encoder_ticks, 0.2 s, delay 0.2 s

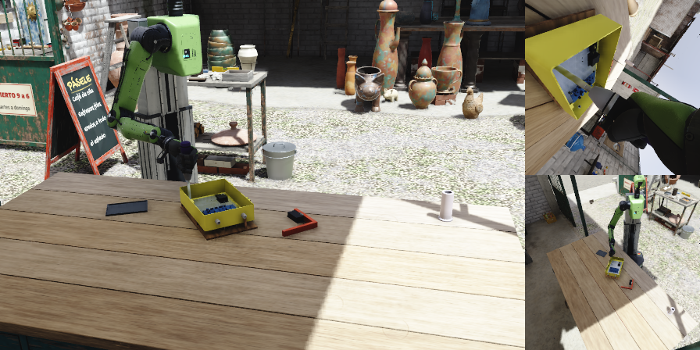R joints -3 30 95 -15 -61, 578 -393 947, 73 -67 -14, 65 74 -14, 0, tips 37 65 102, 20 35 72, 5 34 71, -9 30 67. Torso joints 773. Base. Camera 2009 -1397 1590, -67 64 -37, 70 71 -3
2018,2387,3131,1874,1353,0,37,65,102,20,35,72,5,34,71,-9,30,67,773,0,0,2048

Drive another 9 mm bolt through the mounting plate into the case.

2022,2384,3121,1880,1349,0,34,71,99,22,46,55,5,42,56,-11,42,54,773,0,0,2048
